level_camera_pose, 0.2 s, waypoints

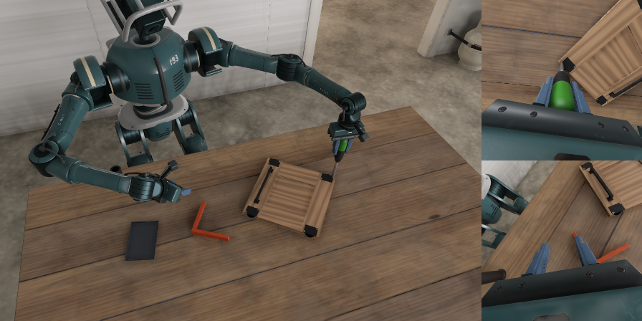R -197 927 740, 35 73 59, 85 2 -52, 50. L 364 921 911, 0 100 -1, -98 0 -19, 32. Base. Camera 1847, 0 73 68, 100 0 0
R451732435535573559585502448050 L591730478500600499402500481032 B500500500

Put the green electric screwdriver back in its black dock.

L591729478500600499402500482000
